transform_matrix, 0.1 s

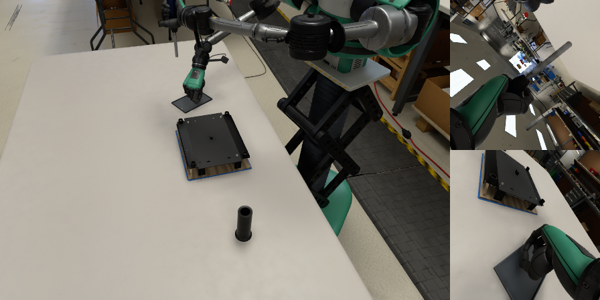R 404 -316 11, 4 3 -100, 74 67 5, 0, tips 18 41 106, 19 53 108, 7 45 63, -10 43 56, -22 41 51. L 539 -322 388, 78 -62 -7, 62 77 13, 0, tips 35 -64 102, 20 -38 67, 6 -37 67, -10 -33 62, -22 -32 60. Base. Camera 865 750 819, -36 -64 -68, -88 48 1
right matrix: -0.671 0.740 0.036 0.404 0.741 0.670 0.030 -0.316 -0.002 0.047 -0.999 0.011; gripper: 0.000; thumb: 0.018 0.041 0.106; index: 0.019 0.053 0.108; middle: 0.007 0.045 0.063; ring: -0.010 0.043 0.056; little: -0.022 0.041 0.051
left matrix: 0.022 0.620 0.785 0.539 0.145 0.775 -0.616 -0.322 -0.989 0.127 -0.073 0.388; gripper: 0.000; thumb: 0.035 -0.064 0.102; index: 0.020 -0.038 0.067; middle: 0.006 -0.037 0.067; ring: -0.010 -0.033 0.062; little: -0.022 -0.032 0.060
base: 0.000 0.000 0.000

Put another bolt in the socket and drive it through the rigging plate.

right matrix: -0.756 0.653 0.032 0.406 0.654 0.756 0.035 -0.318 -0.002 0.047 -0.999 0.011; thumb: 0.018 0.045 0.104; index: 0.020 0.049 0.105; little: -0.021 0.041 0.051
left matrix: 0.017 0.620 0.784 0.539 0.147 0.774 -0.615 -0.321 -0.989 0.126 -0.078 0.389; thumb: 0.035 -0.065 0.102; index: 0.021 -0.045 0.059; middle: 0.005 -0.046 0.059; ring: -0.011 -0.043 0.053; little: -0.022 -0.041 0.046
